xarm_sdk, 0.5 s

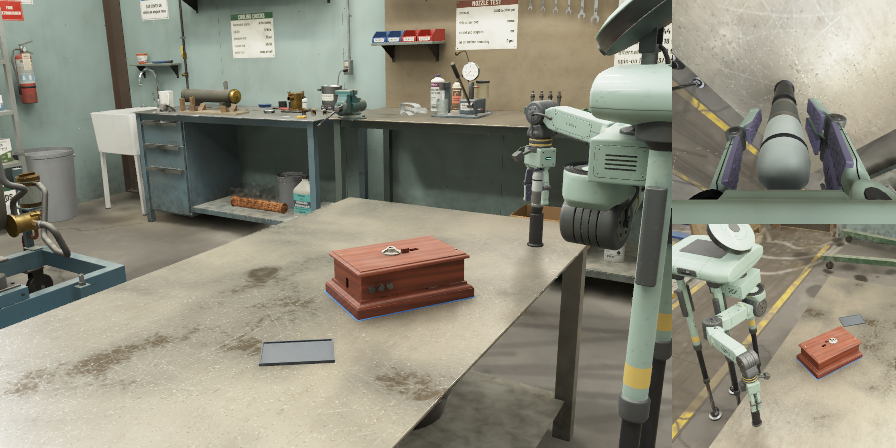R 508 -538 909, 0 0 -100, 76 -64 -1, 57. Base. Camera -55 1309 1359, 55 -79 -27, -82 -57 -3
arm.set_servo_cartesian([508.2, -537.8, 908.8, -179.7, 0.0, 49.8])
arm.set_gripper_position(406)
base.move(0.0, 0.0, 0.0)

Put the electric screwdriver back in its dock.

arm.set_servo_cartesian([508.0, -537.9, 922.8, -179.7, 0.0, 49.8])
arm.set_gripper_position(408)
